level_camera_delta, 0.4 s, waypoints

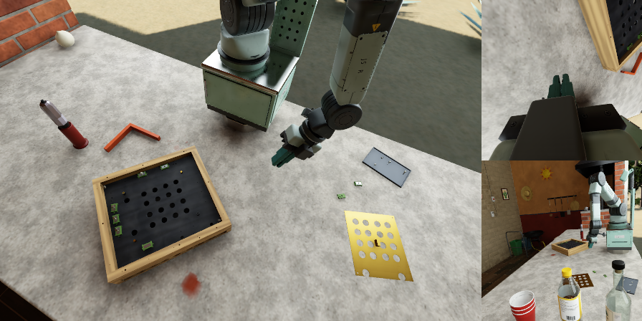R 143 528 346, -46 89 -8, -89 -46 0, 6. Camera 644, 5 84 54, 100 -6 0

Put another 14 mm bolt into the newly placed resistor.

R356500500526484482494
